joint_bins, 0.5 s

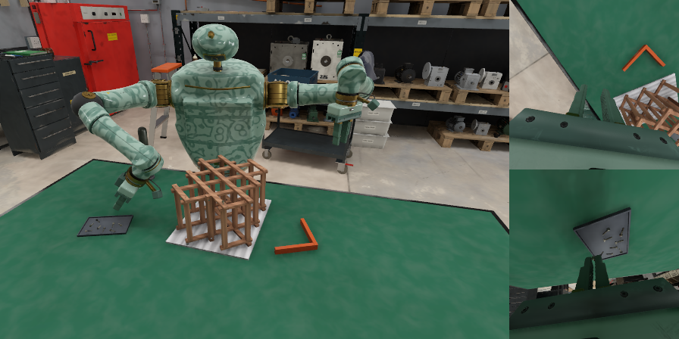R joints 111 35 -119 101 -145 121 116, 511 -305 62, -2 -59 -80, 100 -3 0, 6. L joints 124 76 -86 106 159 -144 124, 440 419 274, 0 0 -100, 56 -83 0, 26. Torso joints 219. Base. Camera 1320 127 628, -88 2 -47, 1 100 2

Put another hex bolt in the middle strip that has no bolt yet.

152 140 166 154 171 144 113 1 128 128 128 128 128 128 128 61 128 128 128 128
